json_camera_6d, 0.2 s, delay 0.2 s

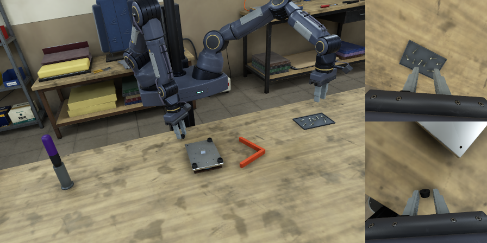R -6 58 1234, 25 88 40, -60 46 -65, 29. L 580 -102 1146, 12 86 50, -83 36 -42, 30. Base. Camera 688, -12 -86 -50
{"right": {"position": [-0.006, 0.058, 1.234], "rotation": [0.763, 0.077, -0.642, -0.597, 0.464, -0.654], "gripper": 0.029}, "left": {"position": [0.580, -0.102, 1.146], "rotation": [0.543, 0.369, -0.755, -0.831, 0.364, -0.420], "gripper": 0.030}, "base": [0.000, 0.000, 0.000]}

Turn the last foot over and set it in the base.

{"right": {"position": [-0.009, 0.059, 1.237], "rotation": [0.650, -0.200, -0.734, -0.596, 0.465, -0.654], "gripper": 0.029}, "left": {"position": [0.580, -0.102, 1.146], "rotation": [0.543, 0.368, -0.755, -0.831, 0.364, -0.420], "gripper": 0.030}, "base": [0.000, 0.000, 0.000]}
